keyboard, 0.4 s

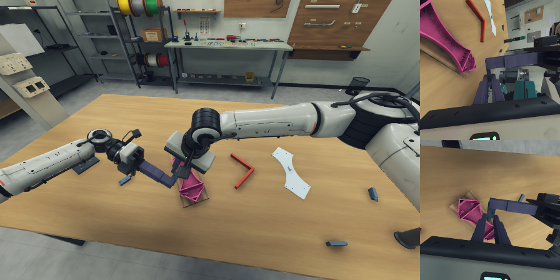R -109 417 275, -39 90 17, -84 -43 34, 21. L -132 422 235, 84 42 -33, 39 -91 -16, 10. Base. Head 0 44. Camera 554, 0 69 72, 100 0 0

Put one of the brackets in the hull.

R> x10 L> z14
